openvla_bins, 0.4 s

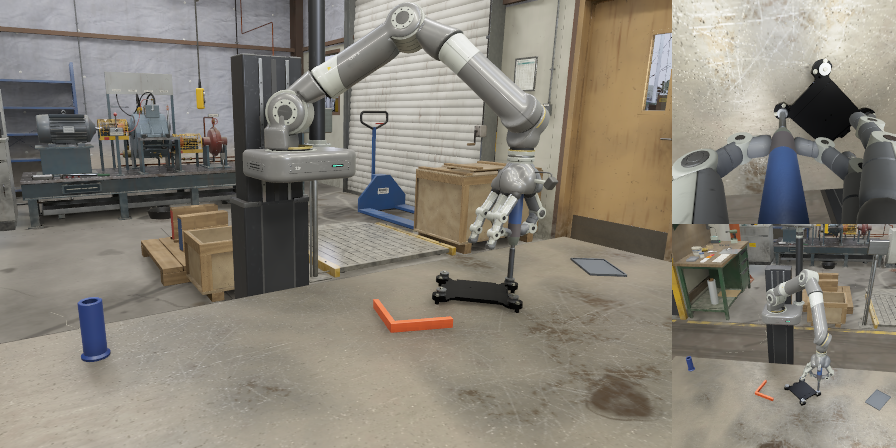R 426 27 1176, -2 98 21, -91 7 -40, 23, tips 0 -25 156, 30 94 176, 0 20 159, -30 94 176. Base. Camera 426, 0 -98 -22

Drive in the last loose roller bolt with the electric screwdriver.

128 129 128 128 128 128 13 128 128 128 128 128 128 128 128 128 128 128 128 128 128 128
